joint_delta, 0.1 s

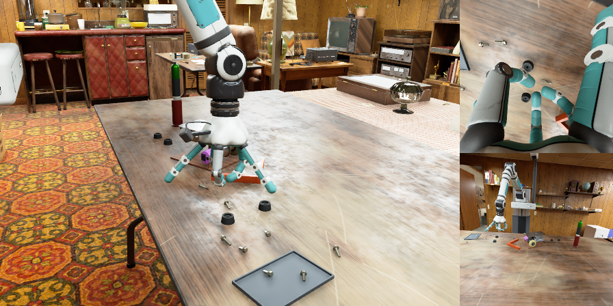R joints 12 47 106 -14 29 -54, 534 -133 77, -6 -10 -99, 59 80 -12, 18, tips 0 -17 133, 111 -36 131, 10 13 132, -10 13 132, -108 -35 134. Torso joints 755. Base. Camera 230 -858 437, 38 86 -35, 92 -40 0

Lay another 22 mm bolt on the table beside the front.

R500550431577504637502t500499500i501500499m501501500r499501500l496499496 B500500500
